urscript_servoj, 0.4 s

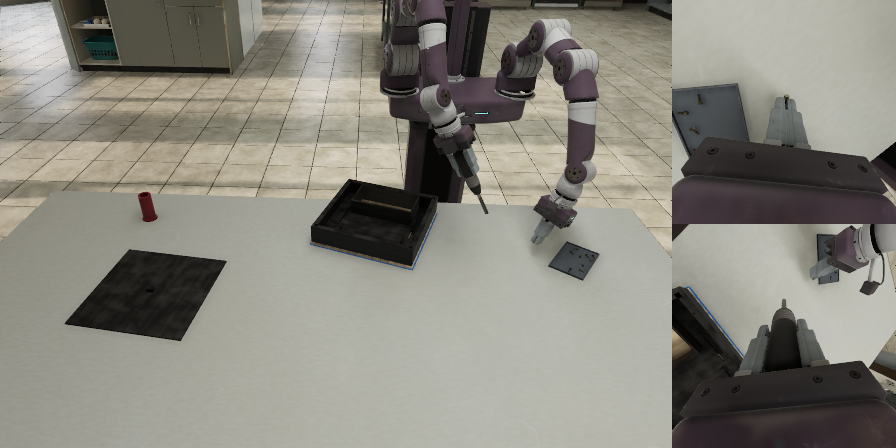R joints -11 14 42 94 61 31 -10, 434 -11 240, 11 48 -87, 50 73 47, 35. L joints 11 52 40 64 35 30 87, 489 209 52, 4 -28 -96, -78 -61 15, 2. Torso joints 778. Base. Camera 1650 -311 877, -82 -4 -56, -6 100 0
servoj([-0.1952, 0.2475, 0.7377, 1.6395, 1.0610, 0.5458, -0.1773]) # right
rq_move(161) # right
servoj([0.1948, 0.8989, 0.7050, 1.1116, 0.6113, 0.5236, 1.5135]) # left
rq_move(250) # left
set_torso([0.778])
set_base([0.000, 0.000, 0.0000])

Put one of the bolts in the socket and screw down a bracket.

servoj([-0.1937, 0.2442, 0.7388, 1.6406, 1.0632, 0.5472, -0.1800]) # right
rq_move(187) # right
servoj([0.1806, 0.7169, 1.1106, 0.9633, 1.2305, 0.7349, 0.4464]) # left
rq_move(255) # left
set_base([0.000, 0.000, 0.0001])
